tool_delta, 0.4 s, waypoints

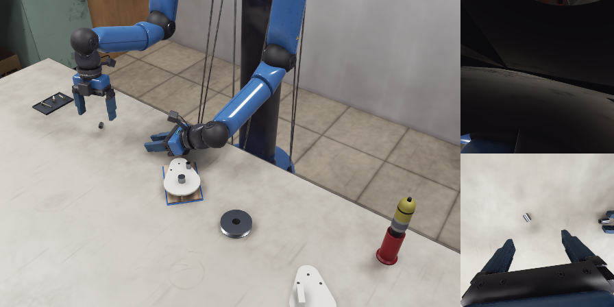R -404 737 1063, -3 100 -9, 96 0 -29, 94. L -231 799 992, -86 39 32, -35 0 -94, 29. Base. Camera 818, 0 65 76, 100 0 0

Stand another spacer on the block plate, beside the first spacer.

R500500500 L500500500500500500471
